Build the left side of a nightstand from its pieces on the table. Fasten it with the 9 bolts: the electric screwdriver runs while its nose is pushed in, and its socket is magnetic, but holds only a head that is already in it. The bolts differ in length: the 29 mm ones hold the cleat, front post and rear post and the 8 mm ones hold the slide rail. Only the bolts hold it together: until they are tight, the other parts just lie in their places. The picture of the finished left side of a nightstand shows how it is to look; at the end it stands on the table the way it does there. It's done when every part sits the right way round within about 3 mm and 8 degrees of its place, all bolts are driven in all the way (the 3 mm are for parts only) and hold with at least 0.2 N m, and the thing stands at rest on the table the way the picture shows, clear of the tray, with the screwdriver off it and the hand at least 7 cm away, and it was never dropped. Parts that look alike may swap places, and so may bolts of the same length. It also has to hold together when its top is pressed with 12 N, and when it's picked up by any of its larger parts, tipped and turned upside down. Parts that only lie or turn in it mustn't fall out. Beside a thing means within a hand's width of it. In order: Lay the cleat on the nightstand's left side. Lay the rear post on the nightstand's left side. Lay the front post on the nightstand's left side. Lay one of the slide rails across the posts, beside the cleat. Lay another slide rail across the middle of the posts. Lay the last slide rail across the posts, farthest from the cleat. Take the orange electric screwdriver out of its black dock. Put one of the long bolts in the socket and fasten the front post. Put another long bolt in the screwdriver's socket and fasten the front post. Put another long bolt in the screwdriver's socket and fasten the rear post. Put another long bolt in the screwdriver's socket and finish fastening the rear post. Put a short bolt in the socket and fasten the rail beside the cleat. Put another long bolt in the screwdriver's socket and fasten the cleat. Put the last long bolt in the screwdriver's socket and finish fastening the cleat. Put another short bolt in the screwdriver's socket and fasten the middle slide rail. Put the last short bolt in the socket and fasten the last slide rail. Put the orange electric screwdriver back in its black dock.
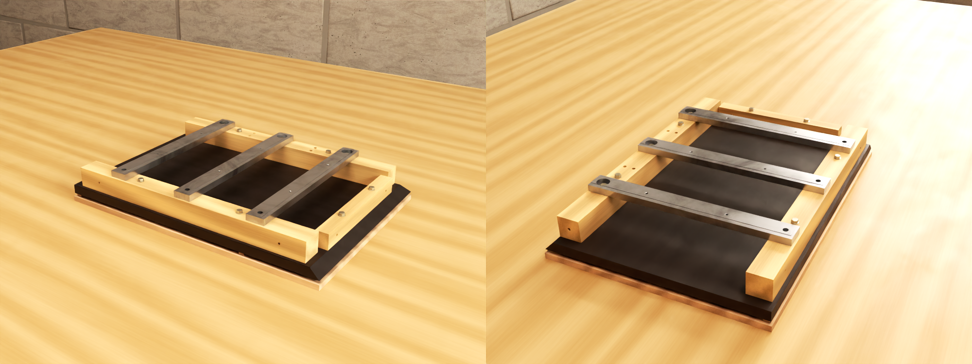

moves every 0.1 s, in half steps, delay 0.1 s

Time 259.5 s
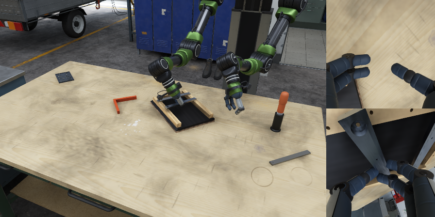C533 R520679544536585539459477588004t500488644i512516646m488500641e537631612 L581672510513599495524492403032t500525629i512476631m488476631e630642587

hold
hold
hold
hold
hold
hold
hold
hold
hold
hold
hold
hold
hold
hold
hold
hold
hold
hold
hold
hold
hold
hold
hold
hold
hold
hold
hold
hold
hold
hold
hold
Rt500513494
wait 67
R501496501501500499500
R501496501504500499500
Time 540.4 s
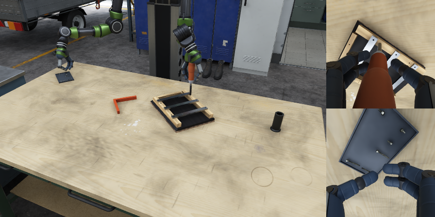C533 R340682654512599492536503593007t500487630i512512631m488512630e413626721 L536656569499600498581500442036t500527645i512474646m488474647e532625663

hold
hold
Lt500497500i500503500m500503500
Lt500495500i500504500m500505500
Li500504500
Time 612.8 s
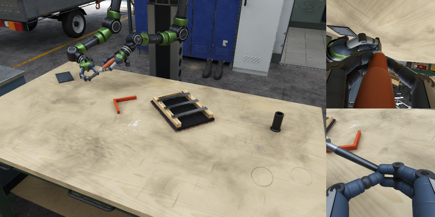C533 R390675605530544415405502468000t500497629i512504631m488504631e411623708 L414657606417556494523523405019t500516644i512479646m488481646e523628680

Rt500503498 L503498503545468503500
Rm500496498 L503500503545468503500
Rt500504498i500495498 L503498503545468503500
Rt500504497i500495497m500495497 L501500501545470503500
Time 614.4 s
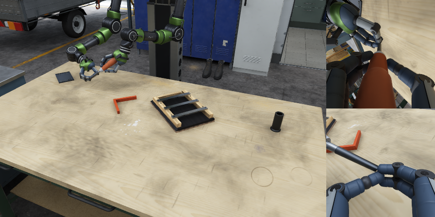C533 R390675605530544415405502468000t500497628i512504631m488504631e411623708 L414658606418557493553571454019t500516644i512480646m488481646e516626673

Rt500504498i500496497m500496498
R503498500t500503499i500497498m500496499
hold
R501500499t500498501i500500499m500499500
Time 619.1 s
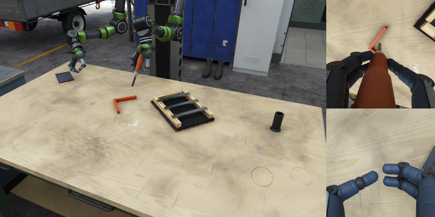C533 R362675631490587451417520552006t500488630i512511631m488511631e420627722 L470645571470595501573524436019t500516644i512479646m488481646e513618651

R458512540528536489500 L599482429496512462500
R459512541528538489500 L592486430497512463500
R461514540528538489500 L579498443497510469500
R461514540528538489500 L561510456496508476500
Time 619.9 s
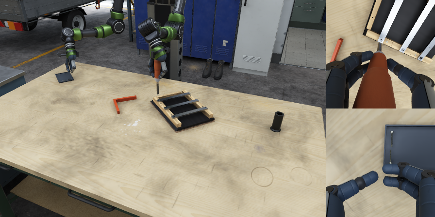C533 R350681643489598484446508584006t500488630i512511631m488511631e415626719 L492647554498600500570501428019t500516644i512479646m488481646e514614644

R487502513508512497500
R494500509 L501506501
hold
hold
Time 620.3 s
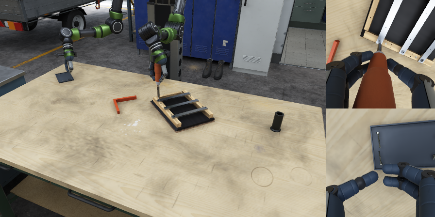C533 R347681646490599490452504588006t500488630i512511631m488511631e414626718 L492650554499600500570501428019t500516644i512479646m488481646e515615644

hold
hold
Lt500480492
hold
hold
hold
Lt500480491
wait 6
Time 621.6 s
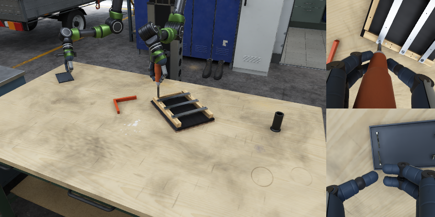C533 R347681646490599490452504588006t500488630i512511631m488511631e414626718 L492650554499600500570501428019t500516644i512479646m488481646e515615644

hold
hold
hold
hold
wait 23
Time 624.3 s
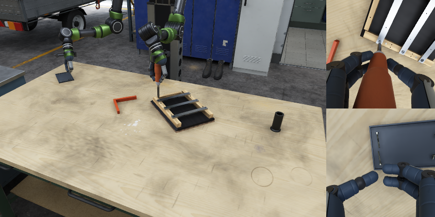C533 R347681646490599490452504588006t500488630i512511631m488511631e414626718 L492650554499600500570501428019t500516644i512479646m488481646e515615644

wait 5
Lm500516494
L504500504
L504506507
L506510508
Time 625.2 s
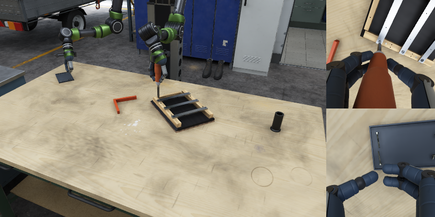C533 R347681646490599490452504588006t500488630i512511631m488511631e414626718 L492650554499600500570501428019t500516644i512479646m488481646e515615644

L504510507
L504510504
L503510503
L503510503
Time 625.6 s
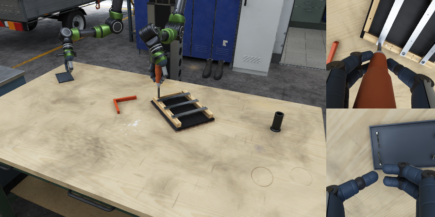C533 R347681646490599490452504588006t500488630i512511631m488511631e414626718 L493652555499600499570500428019t500516644i512479646m488481646e515616645

L501508501
L501506501
L500504500
L500502500
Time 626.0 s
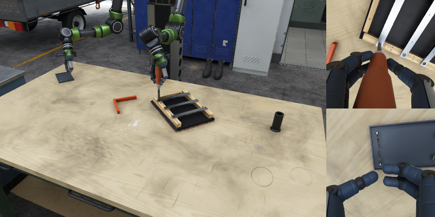C533 R347681646490599490452504588006t500488630i512511631m488511631e414626718 L493654555499600500570501428019t500516644i512479646m488481646e515616646

L500502500
L500502500
L501504501
L500504503
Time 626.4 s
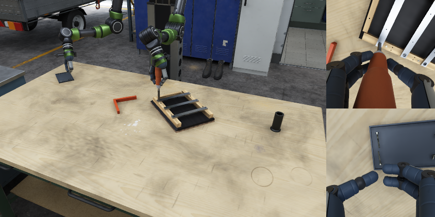C533 R347681646490599490452504588006t500488630i512511631m488511631e414626718 L492655555499600500570501428019t500516644i512479646m488481646e515616645

hold
L500502503
L501504501
hold
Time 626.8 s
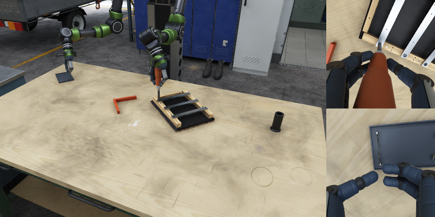C533 R347681646490599490452504588006t500488630i512511631m488511631e414626718 L492656555499600499570500428019t500516644i512479646m488481646e515616646

L501496501
hold
hold
hold
hold
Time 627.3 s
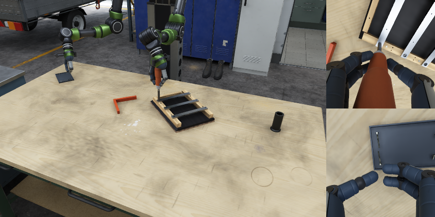C533 R347681646490599490452504588006t500488630i512511631m488511631e414626718 L492656555499600500570500428019t500516644i512479646m488481646e515616645

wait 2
L501500501
L501504501
L501510501
L503516503
L503520503
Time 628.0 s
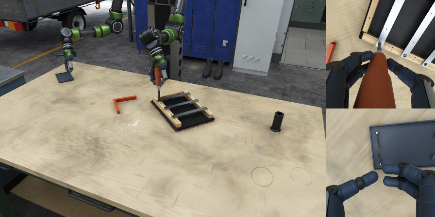C533 R347681646490599490452504588006t500488630i512511631m488511631e414626718 L492656555499600499570500428019t500516644i512479646m488481646e515616646

L503520503
L501520501
L503522503
L503524503
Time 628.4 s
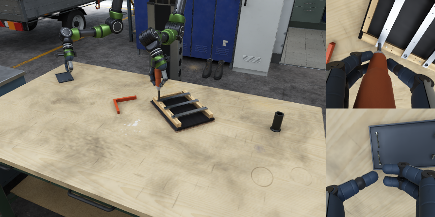C533 R347681646490599490452504588006t500488630i512511631m488511631e414626718 L492657555499600499570500428019t500516644i512479646m488481646e515616645

Lt500480491i500518494
L503524503
L503526503
hold
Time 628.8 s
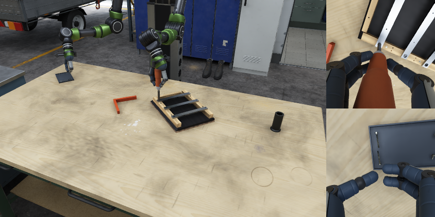C533 R347681646490599490452504588006t500488630i512511631m488511631e414626718 L492657555499600499570500428018t500516644i512479646m488481646e515616645

hold
hold
hold
hold
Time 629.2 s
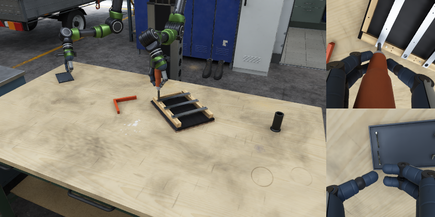C533 R347681646490599490452504588006t500488630i512511631m488511631e414626718 L492658555499600499570500428018t500516644i512479646m488481646e515615645

hold
hold
L503526506
R501504499
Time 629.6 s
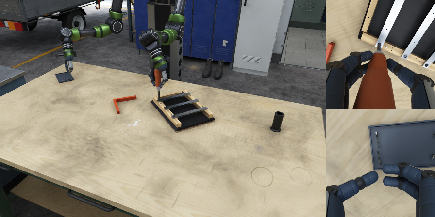C533 R347681646490599490452504588006t500488630i512511631m488511631e414626718 L492658555499600499570500428018t500516644i512479646m488481646e515616645

R497512497
R494528494
R491542492500502500500
R489550492 L501526504
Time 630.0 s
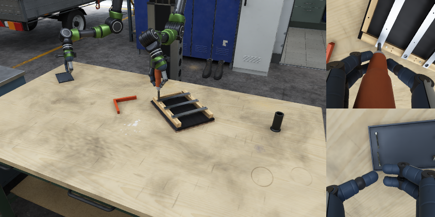C533 R346684646490599490452504588006t500488630i512511631m488511631e413625717 L492658555499600499570500428018t500516644i512479646m488481646e515616645

R490548493
R494538494
R499526499
R500516497 L504526504
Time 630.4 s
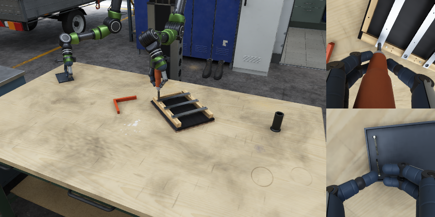C533 R345691645490599490453504588006t500488630i512511631m488511631e411625716 L492658555499600499570500428018t500516644i512479646m488481646e515616645

R501508499501500501500
hold
hold
hold
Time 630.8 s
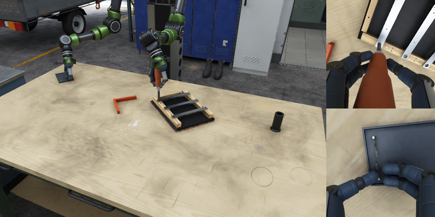C533 R345693645490599490453504588006t500488630i512511631m488511631e411625716 L492658555499600499570500428019t500516644i512479646m488481646e515616645

L501526504
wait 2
R503500500
R501502499
hold
R501504499
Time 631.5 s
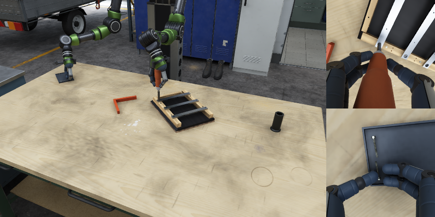C533 R345693644490599490453504588006t500488630i512511631m488511631e410625716 L492658554499600499570500428019t500516644i512479646m488481646e515615645

hold
R503504500
R503504500
R503506500m500501500
hold
R503500500m500501501
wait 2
Rm500501501
R501500499
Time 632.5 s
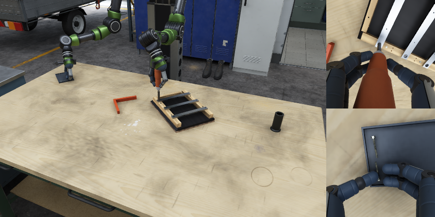C533 R345694645490599491453504588006t500488630i512511631m488511631e410625716 L492658554499600499570500428019t500516644i512479646m488481646e515615645

Rm500502501
hold
Rm500502502
hold
Rt500499501
R501502499t500500501i500499500m500501501
Rt500505500i500495500m500495500
hold
Rt500505500i500495500
Rt500501500i500499500m500500501 L503528506
Rt500502499i500499499m500499500
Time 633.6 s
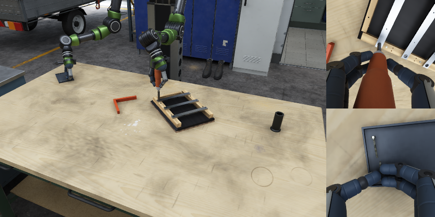C533 R345694644490599490453504588000t500493629i512507631m488507630e410624716 L492658555499600499570500428019t500516644i512479646m488481646e515615645

R503502500t500503498i500498499m500498499
hold
Ri500498499m500498499
Rt500502499i500498499
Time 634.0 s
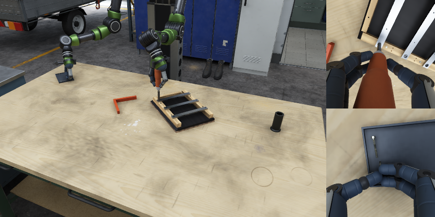C533 R345694645490599490453504588000t500494628i512505630m488506630e410625716 L492658555499600499570500428019t500516644i512479646m488481646e515616645

Rt500502499i500498499m500497499 L504526504
R501498499t500503499 L504518504
R501496499i500497499 L504510504
R501490499m500497499 L503502506
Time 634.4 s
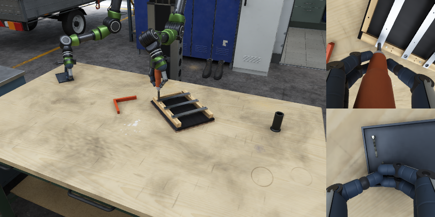C533 R345694645490599491453504588000t500495628i512505629m488505630e411625716 L492658555499600499570500428019t500516644i512479646m488481646e515616645

R503484500i500498499 L503494506
R503476503t500503499i500497499m500497499 L503486506
R506472506t500503498 L503478506
R510466507 L501472504
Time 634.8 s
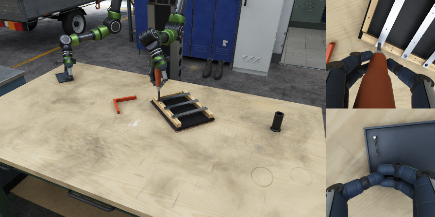C533 R345691644490599491453503588000t500496628i512504630m488504630e411625717 L492657555499600500570500428019t500516644i512479646m488481646e515616646

R516462510t500503498 L501460501
R520460511 L501452501
R520460511t500501500i500498499m500499499 L501452501
R517466508 L501454501
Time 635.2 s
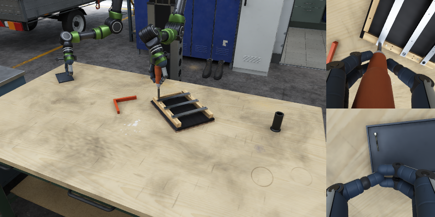C533 R347686646490599490453504588000t500496627i512504630m488503630e414626719 L492651555499600499570500428019t500516644i512479646m488480646e515615645

R514474508 L501458501
L501470501
hold
R503496503
